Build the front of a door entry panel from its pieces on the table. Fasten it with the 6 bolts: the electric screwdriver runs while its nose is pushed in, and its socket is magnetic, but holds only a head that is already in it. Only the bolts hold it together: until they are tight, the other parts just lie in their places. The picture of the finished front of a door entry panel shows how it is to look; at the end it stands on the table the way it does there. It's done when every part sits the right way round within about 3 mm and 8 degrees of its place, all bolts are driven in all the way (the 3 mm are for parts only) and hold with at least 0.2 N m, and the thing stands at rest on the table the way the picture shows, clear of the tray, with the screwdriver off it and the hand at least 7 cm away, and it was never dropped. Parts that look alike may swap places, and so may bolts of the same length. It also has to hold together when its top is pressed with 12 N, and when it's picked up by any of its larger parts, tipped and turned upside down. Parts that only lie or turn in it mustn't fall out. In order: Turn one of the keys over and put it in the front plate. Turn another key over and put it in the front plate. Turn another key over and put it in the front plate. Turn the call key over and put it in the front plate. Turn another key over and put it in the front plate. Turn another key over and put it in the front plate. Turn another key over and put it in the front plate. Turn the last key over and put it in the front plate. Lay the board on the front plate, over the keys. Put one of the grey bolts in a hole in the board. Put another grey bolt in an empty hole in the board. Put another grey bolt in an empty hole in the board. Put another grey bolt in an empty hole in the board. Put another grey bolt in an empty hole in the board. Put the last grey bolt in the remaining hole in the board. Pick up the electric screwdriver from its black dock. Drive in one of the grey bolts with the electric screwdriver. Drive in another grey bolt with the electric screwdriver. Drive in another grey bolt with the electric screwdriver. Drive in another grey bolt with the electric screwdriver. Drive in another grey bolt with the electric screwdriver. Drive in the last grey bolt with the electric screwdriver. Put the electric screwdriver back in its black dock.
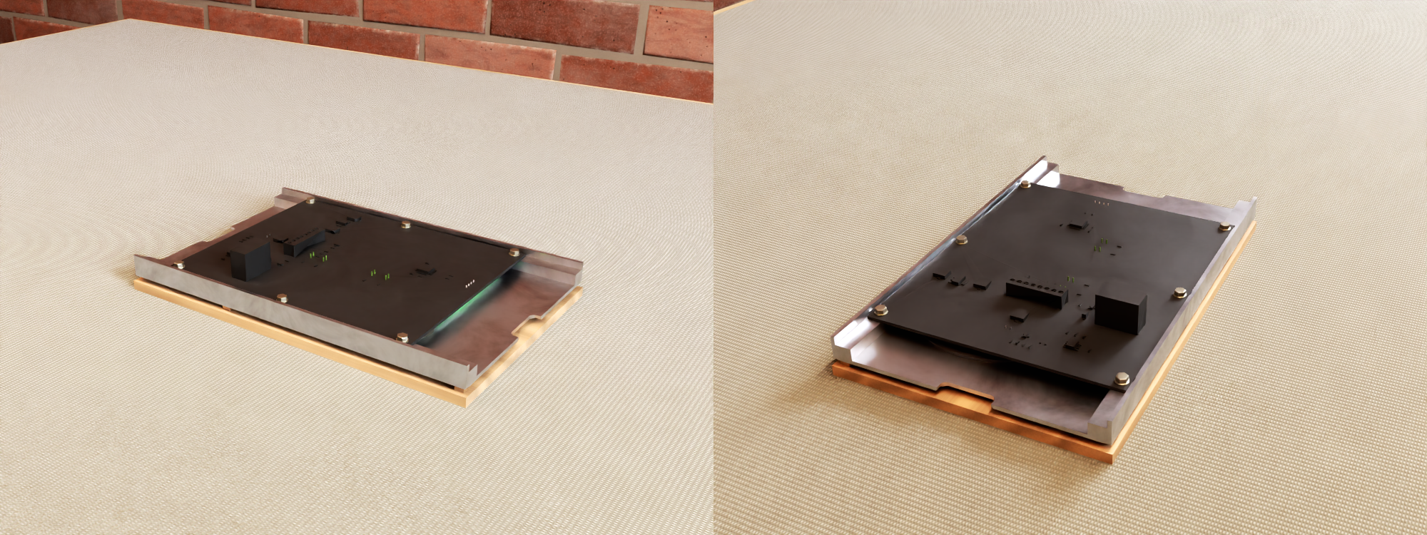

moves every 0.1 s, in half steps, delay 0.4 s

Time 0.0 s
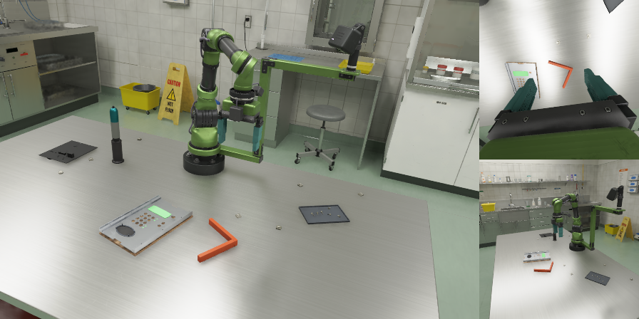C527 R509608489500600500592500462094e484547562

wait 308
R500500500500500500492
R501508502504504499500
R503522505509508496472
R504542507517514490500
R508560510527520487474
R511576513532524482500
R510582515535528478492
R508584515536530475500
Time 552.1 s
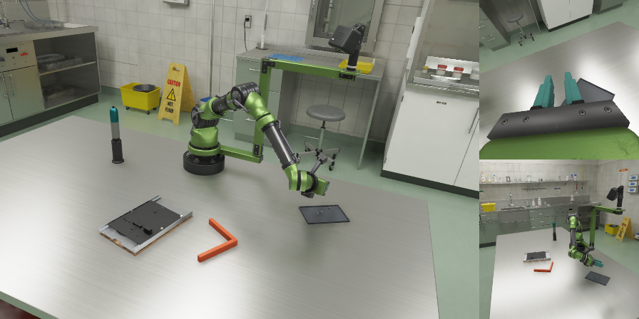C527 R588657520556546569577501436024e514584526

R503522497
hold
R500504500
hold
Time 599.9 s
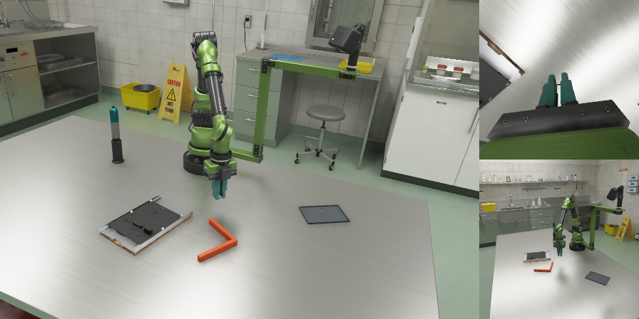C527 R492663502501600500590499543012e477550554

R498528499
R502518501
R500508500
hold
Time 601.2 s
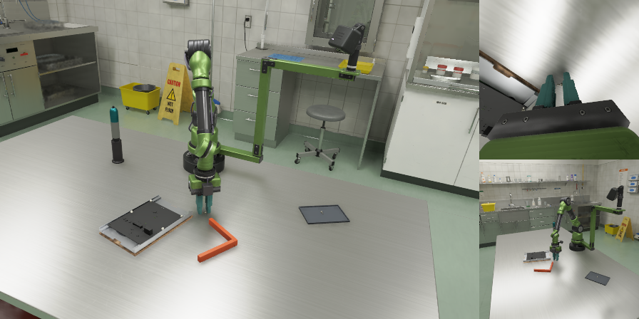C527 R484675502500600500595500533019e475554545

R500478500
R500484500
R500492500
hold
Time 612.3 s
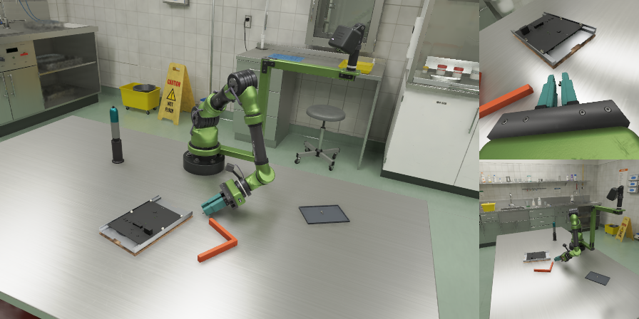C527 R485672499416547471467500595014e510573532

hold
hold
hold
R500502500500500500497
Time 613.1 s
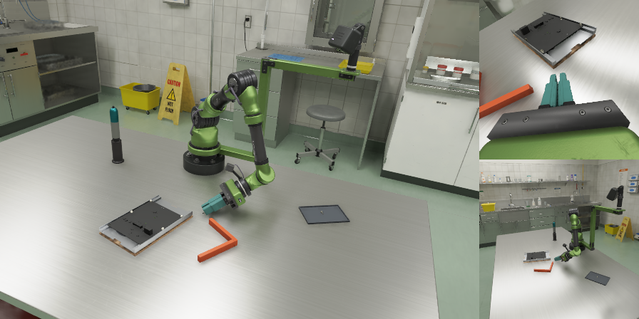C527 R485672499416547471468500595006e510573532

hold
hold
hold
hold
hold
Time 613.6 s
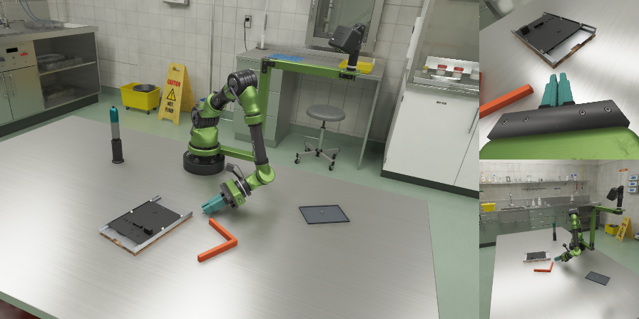C527 R485672499417547471468500595006e509573532

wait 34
R500496500
R500490500
R496478499
R489464495503502497500
R475454487505504491500
R460448479505506483500
R443444472506510477500
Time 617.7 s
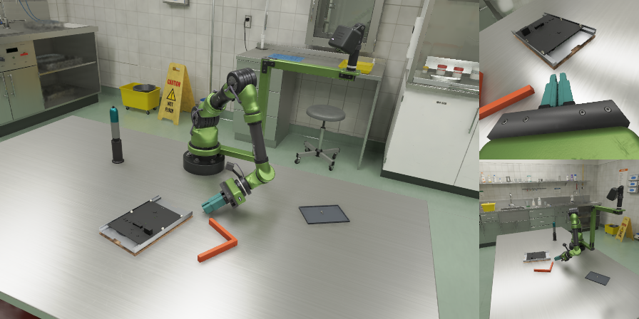C527 R484670499417548471467500595006e508571534

R428446466508512471500
R419454461509514467500
R415464460508514465500
R414474460506514462500
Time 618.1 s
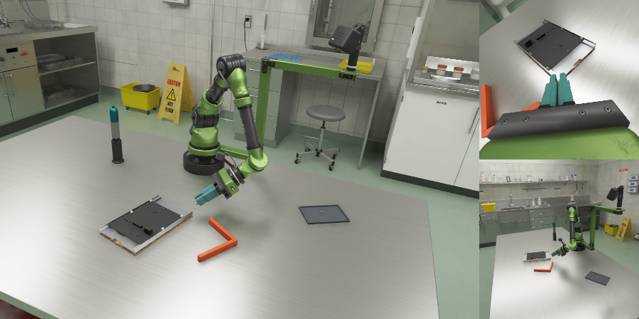C527 R476659495422559478472500596006e496560541

R412484459507516460500
R410494459505516460500
R410502459504514462500
R410510457502514461500
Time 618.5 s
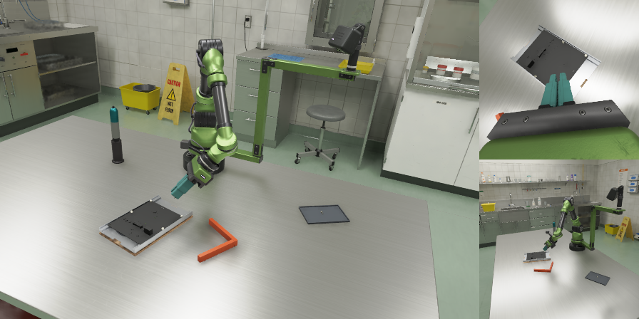C527 R458651486439579490483500599006e480553548

R412518457500514461500
R414524460500514461500
R415530462500514463500
R426536467498512468500
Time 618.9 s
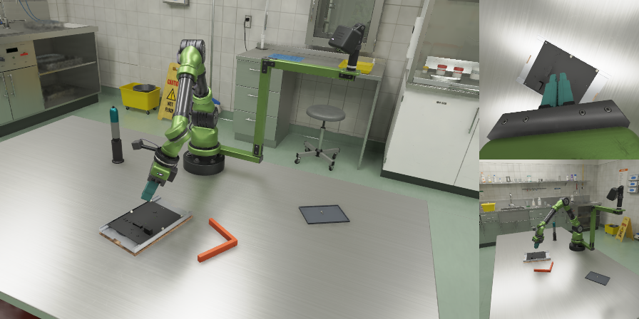C527 R438651477465594499495500600006e465556543

R443538474497510474500
R465536484498506483500
R483534493
R495528496
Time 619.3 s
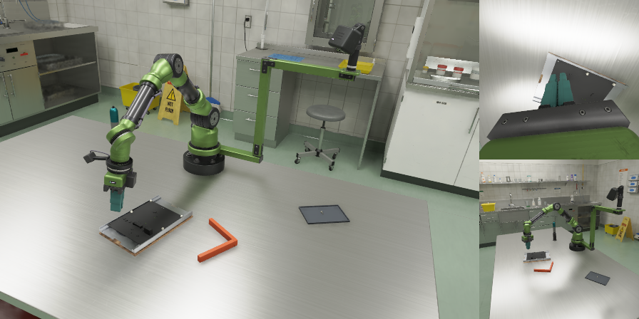C527 R420657469493600501506500600006e448569535

R498518499
R500508500500500500500
hold
hold
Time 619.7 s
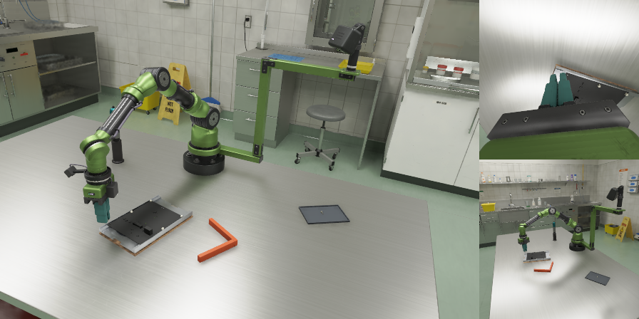C527 R415665466500600500509500600006e441576532

hold
hold
hold
hold
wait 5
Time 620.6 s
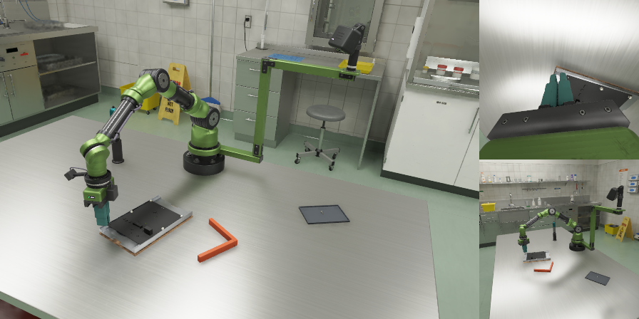C527 R415666466500600500509500600006e441576532

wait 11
R501504513
R500508531
R502510530
R505510512
R504508501
R504506501
hold
hold
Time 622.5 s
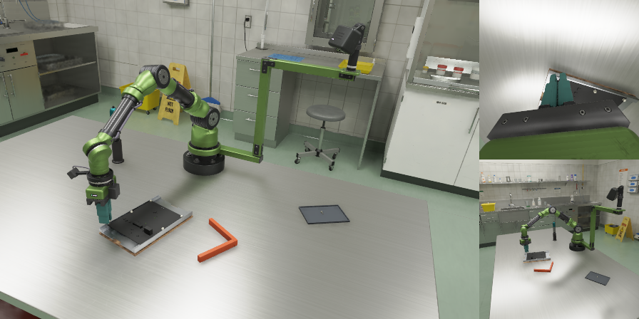C527 R415668471500600500509500600006e441574535

hold
hold
hold
hold
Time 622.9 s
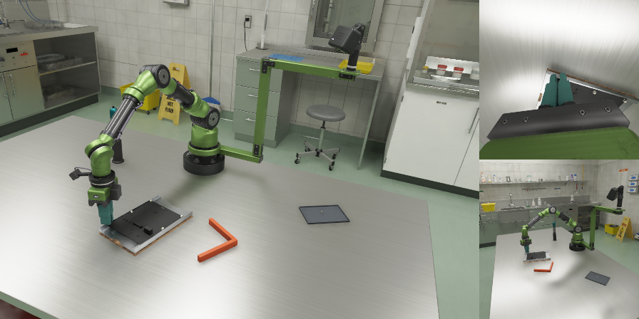C527 R416668471500600500509500600006e441574535

R502504499
hold
R504504499
hold
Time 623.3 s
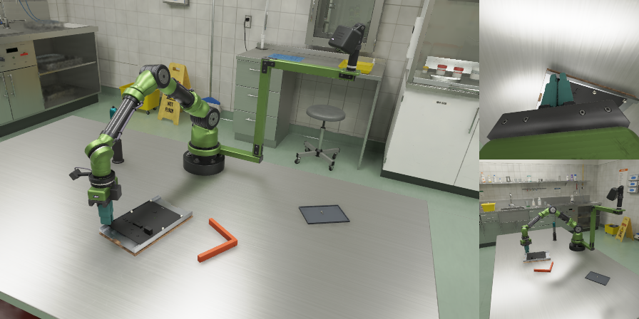C527 R416668471500600500509500600006e441574535

hold
R504504501
R502506501
hold
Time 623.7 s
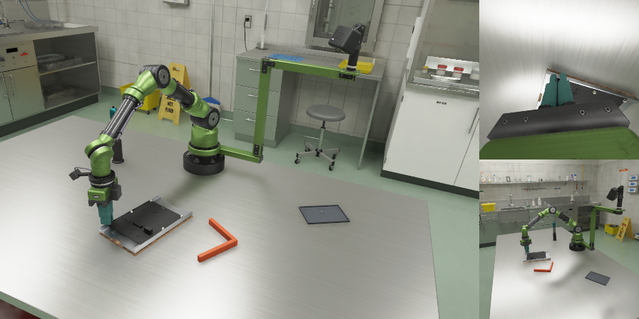C527 R416668471500600500509500600006e441574535

R502506499501500498500
hold
R504504499
hold
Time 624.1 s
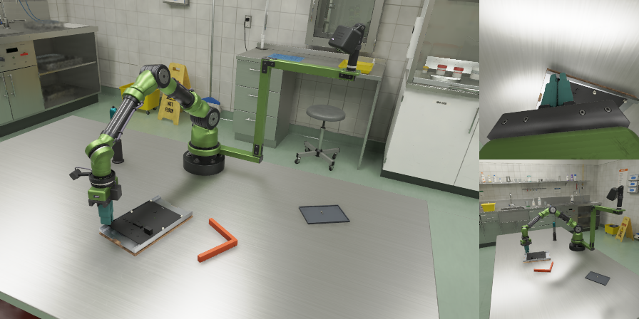C527 R416669471500600500509500600006e441574535

R504504499
hold
hold
hold
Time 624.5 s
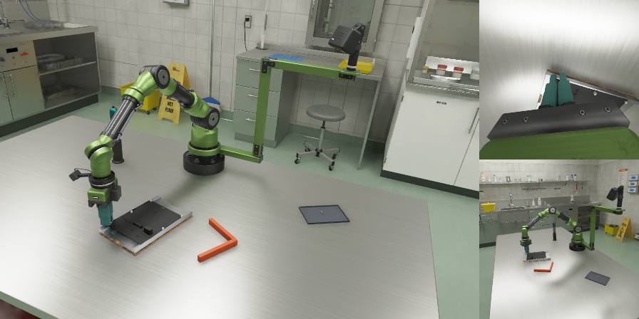C527 R415669471500600500509500600006e441574534

hold
hold
R504504499501500498514
R504504499501500498507
hold
hold
R504502499
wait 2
R500496500
R499492502498500499504
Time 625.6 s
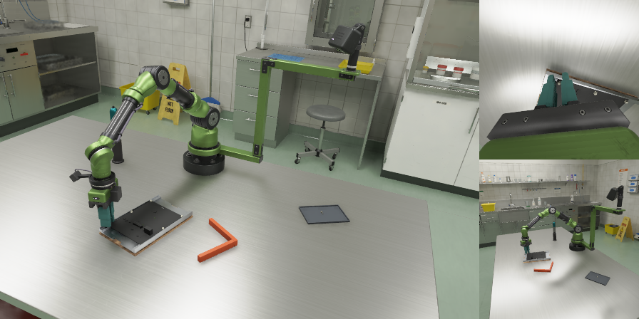C527 R416670471501600501509499600013e441574534

R500486500
R502480501500500500511
R504478499
R504482499
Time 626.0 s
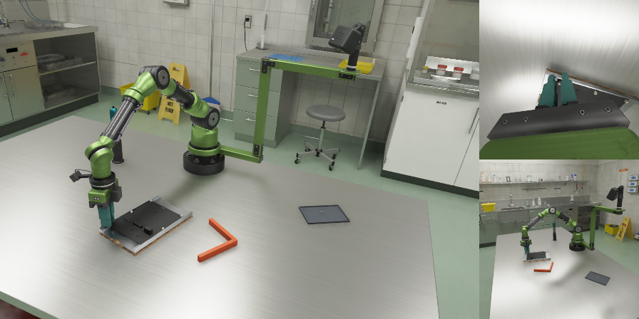C527 R416669471501600500509499600013e441574535

R502490499
hold
hold
hold
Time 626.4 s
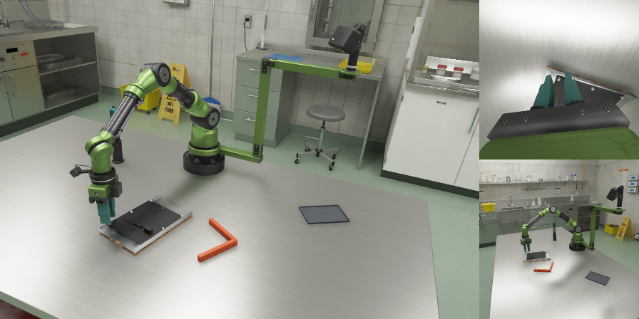C527 R417665471501600500509500600024e442572536

hold
hold
hold
hold
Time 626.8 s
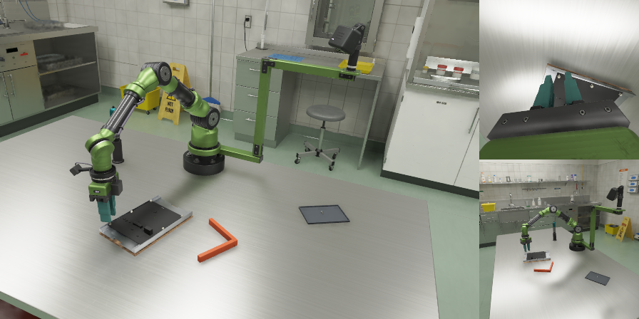C527 R417664471501600500509500600024e442572536

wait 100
R500498500
R504492501499498502500
R512484503499496502500
R532474505500490506500
R552468508501482511500
R571464513501476513500
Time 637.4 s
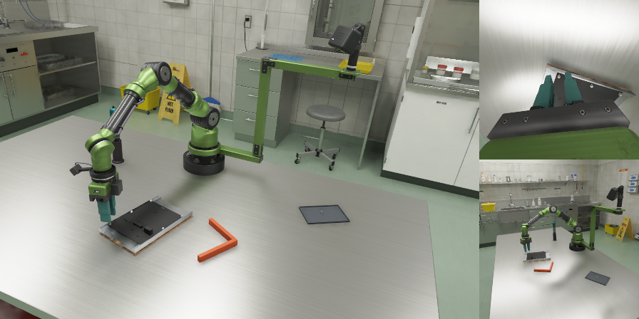C527 R417664471500600500508500600024e442571536

R585468517500470516500
R593472517497468518500
R597476518497468518500
R598480521497466518500
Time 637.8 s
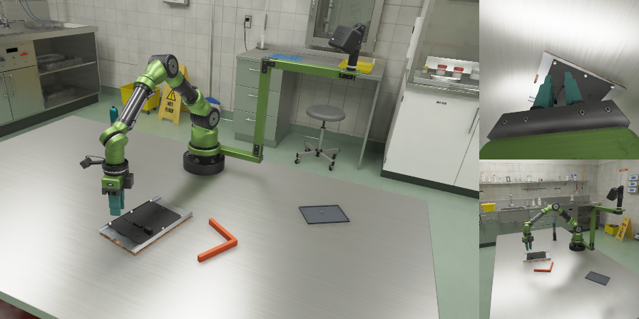C527 R428657473494600500496500600024e450564540

R598484521496466515500
R599484519494468515500
R601484517493466517500
R600486519491466516500
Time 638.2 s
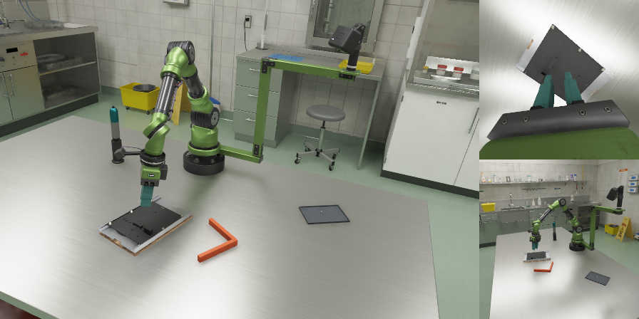C527 R449652477480598494471500596024e463554547

R600488519492466514500
R600490521490466514500
R601492524488468513500
R602494522488468513500
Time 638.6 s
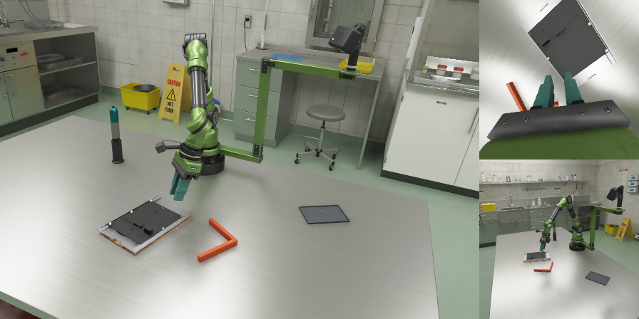C527 R471648481471594482447500585024e474550554

R600496521486466513500
R598498521487466511500
R600500521487466511500
R600504521485466508500
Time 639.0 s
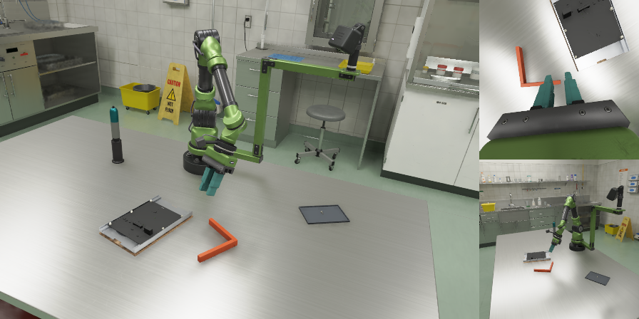C527 R493646486468588466427500569024e481548559

R602506522483466508500
R602506522483466508500
R601506524482466505500
R599510523482466503500
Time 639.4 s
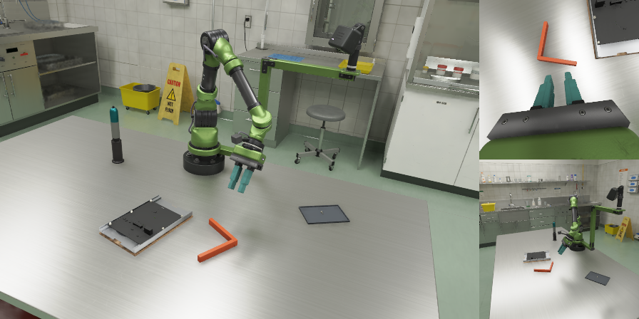C527 R515646491472581449412500548024e487548559

R599512523482466503500
R599514523482466503500e540528467
R598516523483466502500e536536452
R598518523482466499500e537542448
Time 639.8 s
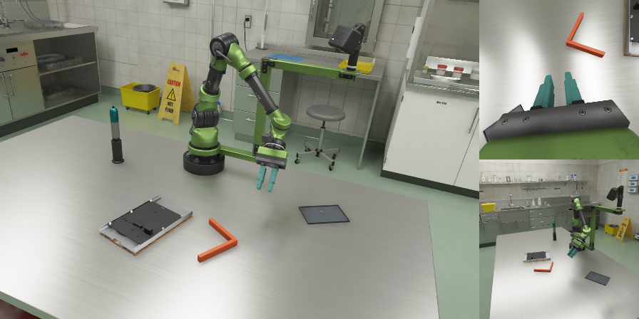C527 R537648496483572432403500524024e496551556

R599520525482466499500e543550450
R597524524482466497500e547556451
R595528524482468497500e548562455
R583534523485472496500e547560465
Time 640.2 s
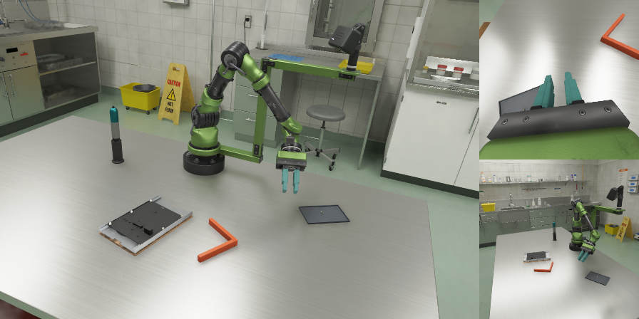C527 R559651501501562421400500498024e505559547

R566538518488476497500e539558471
R541538509492484498500
R522538504496492499500e520540481
R508530500498496499500
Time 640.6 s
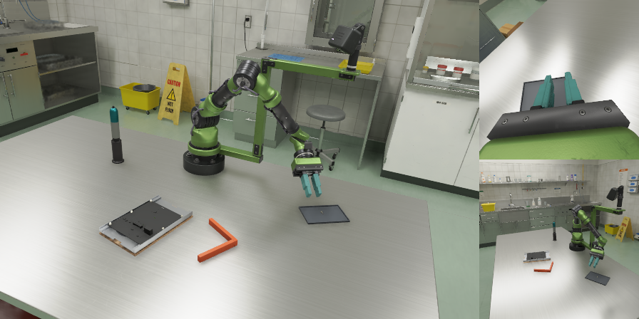C527 R579658507521551417403500475024e516572538

R502520501e502524484
R500510500
hold
hold
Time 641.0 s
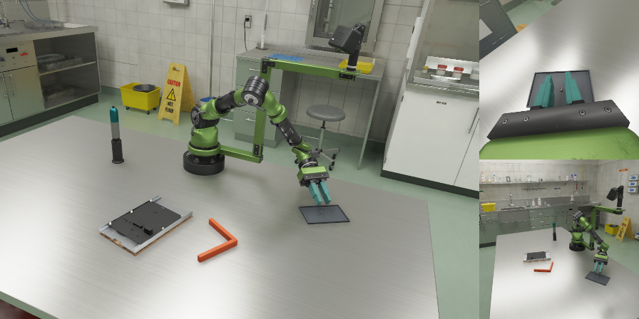C527 R585665508528548417405500468024e521581534

hold
hold
hold
hold
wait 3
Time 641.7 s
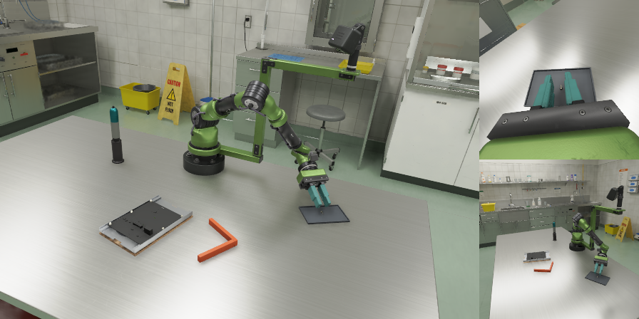C527 R585667508529548417405500467024e521583532

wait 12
R500500500500500500495
R500504500
R500510500500500500494
R500516500500498500500
R501520498
R501518498
R502514501
R502510501500500500495
R500506500
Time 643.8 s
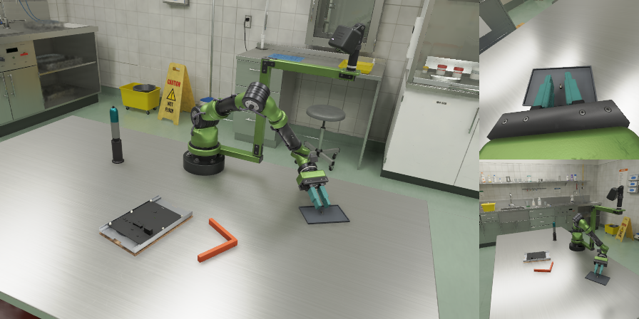C527 R585669508529548417406500467024e522585532

hold
hold
hold
hold
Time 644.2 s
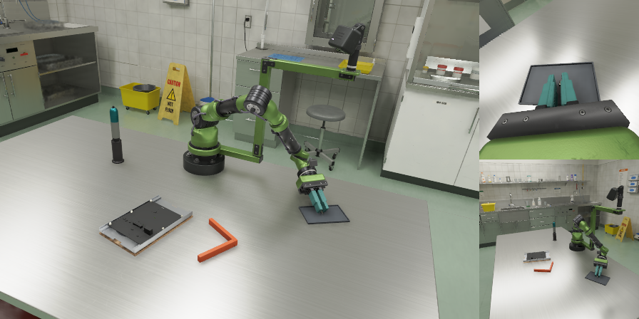C527 R585672507529547417406500467013e523586532

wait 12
R498502499
hold
hold
R499500502500500500495
hold
hold
R499502498502500501497
hold
hold
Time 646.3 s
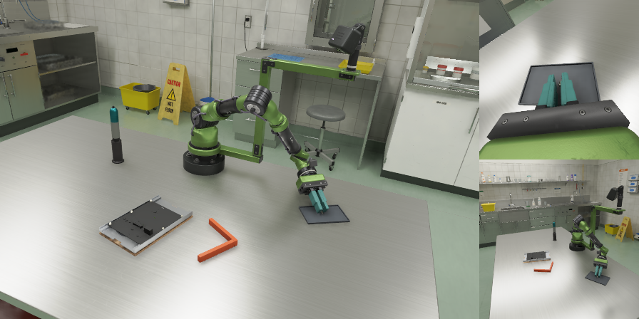C527 R585672508529547417406500467012e523586532

hold
R500502500
hold
hold
